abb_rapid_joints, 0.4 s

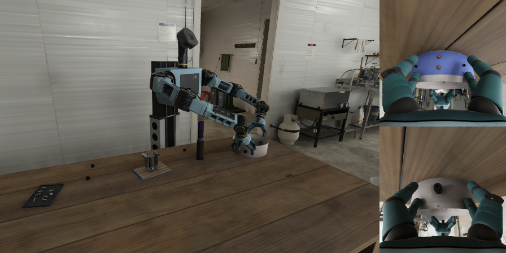R joints 79 22 -106 65 -55 51 18, 532 -6 814, -8 57 -82, -99 -14 0, 90, tips 19 -53 131, 19 53 131, -19 54 131, -19 -54 131. L joints 48 58 -64 87 -78 62 23, 501 224 814, 8 -57 -82, 99 14 0, 89, tips 19 53 131, 19 -53 131, -19 -55 131, -19 53 131. Torso joints 681. Base. Camera 1016 -1144 1320, -59 75 -30, 78 62 2
T_ROB_R: MoveAbsJ [79.2,21.6,-106.1,65.2,-55.1,50.6,18.2], vmax, fine, tool0;
T_ROB_R: g_MoveTo 90.0;
T_ROB_R: Set_thumb [18.6,-53.0,131.2];
T_ROB_R: Set_index [18.6,53.2,131.3];
T_ROB_R: Set_middle [-18.6,53.6,131.2];
T_ROB_R: Set_ring [-18.6,-53.6,131.1];
T_ROB_L: MoveAbsJ [48.1,57.9,-63.9,86.9,-78.0,61.6,22.6], vmax, fine, tool0;
T_ROB_L: g_MoveTo 89.5;
T_ROB_L: Set_thumb [18.6,52.8,131.1];
T_ROB_L: Set_index [18.6,-52.9,130.9];
T_ROB_L: Set_middle [-18.6,-54.6,130.6];
T_ROB_L: Set_ring [-18.6,53.4,131.1];
Set_torso [681.1];
Set_base [0.0,0.0,0.0];

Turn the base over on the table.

T_ROB_R: MoveAbsJ [79.8,21.2,-106.2,66.0,-55.3,50.3,19.3], vmax, fine, tool0;
T_ROB_R: g_MoveTo 90.4;
T_ROB_R: Set_thumb [18.6,-53.4,131.0];
T_ROB_R: Set_index [18.6,53.5,130.9];
T_ROB_R: Set_middle [-18.6,52.6,131.2];
T_ROB_R: Set_ring [-18.6,-52.6,130.8];
T_ROB_L: MoveAbsJ [48.7,57.4,-64.0,88.0,-78.8,61.4,24.5], vmax, fine, tool0;
T_ROB_L: g_MoveTo 90.1;
T_ROB_L: Set_thumb [18.6,53.1,131.1];
T_ROB_L: Set_index [18.6,-53.3,130.9];
T_ROB_L: Set_middle [-18.6,-52.0,131.6];
T_ROB_L: Set_ring [-18.6,53.2,131.2];
Set_base [0.0,0.1,0.0];
